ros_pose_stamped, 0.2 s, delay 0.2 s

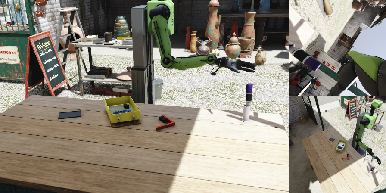R 666 -397 1070, 69 -72 -8, 72 69 -7, 96, tips 15 -12 123, 21 106 124, 4 106 125, -12 107 121. Base. Camera 649 -2186 1590, -30 88 -37, 95 32 -3
pose: {position: {x: 0.6659, y: -0.3968, z: 1.0698}, orientation: {x: 0.265, y: 0.687, z: -0.290, w: 0.611}}
gripper: {position: 0.0960}
thumb: {thumb_x: 0.0147, thumb_y: -0.0117, thumb_z: 0.1231}
index: {index_x: 0.0212, index_y: 0.1057, index_z: 0.1241}
middle: {middle_x: 0.0042, middle_y: 0.1061, middle_z: 0.1252}
ring: {ring_x: -0.0125, ring_y: 0.1067, ring_z: 0.1214}
base: {forward: 0.0000, left: 0.0000, turn_left: 0.000}

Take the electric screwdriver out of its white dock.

pose: {position: {x: 0.6659, y: -0.3973, z: 1.0051}, orientation: {x: 0.265, y: 0.687, z: -0.289, w: 0.611}}
thumb: {thumb_x: 0.0147, thumb_y: -0.0118, thumb_z: 0.1231}
index: {index_x: 0.0210, index_y: 0.1056, index_z: 0.1244}
middle: {middle_x: 0.0041, middle_y: 0.1058, middle_z: 0.1253}
ring: {ring_x: -0.0122, ring_y: 0.1065, ring_z: 0.1215}
